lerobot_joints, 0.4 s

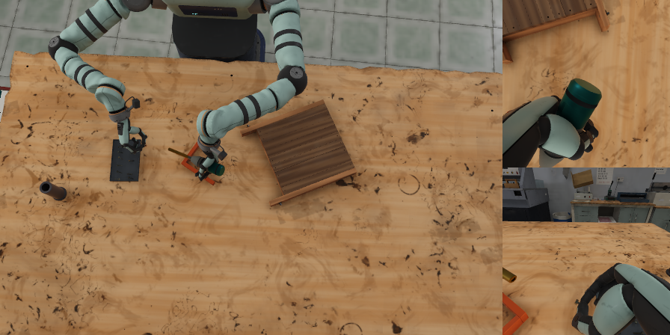R joints 65 68 -27 115 81 -80 117, 627 -182 97, 16 64 -75, 92 -37 -12, 0, tips 15 32 90, 16 43 92, 6 37 58. L joints 111 38 -62 72 -135 96 -12, 732 11 152, 74 -51 -43, 26 -37 89, 0, tips 14 -44 99, 19 -44 104, 4 -34 99. Torso joints 82. Base. Camera 1035 175 1466, -25 -1 -97, -5 100 1
{"right_j1.pos": 64.7, "right_j2.pos": 68.1, "right_j3.pos": -27.4, "right_j4.pos": 115.3, "right_j5.pos": 80.6, "right_j6.pos": -80.0, "right_j7.pos": 116.5, "right_grip.pos": 0, "right_thumb_x.pos": 15.2, "right_thumb_y.pos": 31.8, "right_thumb_z.pos": 89.9, "right_index_x.pos": 16.0, "right_index_y.pos": 42.7, "right_index_z.pos": 91.6, "right_middle_x.pos": 5.7, "right_middle_y.pos": 36.7, "right_middle_z.pos": 58.5, "left_j1.pos": 110.5, "left_j2.pos": 37.8, "left_j3.pos": -61.6, "left_j4.pos": 71.5, "left_j5.pos": -135.0, "left_j6.pos": 95.6, "left_j7.pos": -11.8, "left_grip.pos": 0, "left_thumb_x.pos": 14.1, "left_thumb_y.pos": -43.6, "left_thumb_z.pos": 98.7, "left_index_x.pos": 19.2, "left_index_y.pos": -44.1, "left_index_z.pos": 103.8, "left_middle_x.pos": 4.2, "left_middle_y.pos": -33.7, "left_middle_z.pos": 99.1, "t1.pos": 82.0, "forward.pos": 0.0, "left.pos": 0.0, "turn_left.pos": 0.0}

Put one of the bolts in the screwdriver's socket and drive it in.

{"right_j1.pos": 63.7, "right_j2.pos": 68.2, "right_j3.pos": -26.5, "right_j4.pos": 115.7, "right_j5.pos": 80.7, "right_j6.pos": -78.5, "right_j7.pos": 116.2, "right_grip.pos": 0, "right_thumb_x.pos": 14.3, "right_thumb_y.pos": 33.8, "right_thumb_z.pos": 89.9, "right_index_x.pos": 15.9, "right_index_y.pos": 40.8, "right_index_z.pos": 90.8, "right_middle_x.pos": 5.6, "right_middle_y.pos": 36.7, "right_middle_z.pos": 58.4, "left_j1.pos": 110.6, "left_j2.pos": 37.8, "left_j3.pos": -61.6, "left_j4.pos": 71.4, "left_j5.pos": -134.9, "left_j6.pos": 95.8, "left_j7.pos": -12.0, "left_grip.pos": 0, "left_thumb_x.pos": 26.0, "left_thumb_y.pos": -59.6, "left_thumb_z.pos": 88.6, "left_index_x.pos": 15.9, "left_index_y.pos": -27.6, "left_index_z.pos": 94.8, "left_middle_x.pos": 4.2, "left_middle_y.pos": -33.7, "left_middle_z.pos": 98.4, "t1.pos": 82.1, "forward.pos": 0.0, "left.pos": 0.0, "turn_left.pos": 0.0}
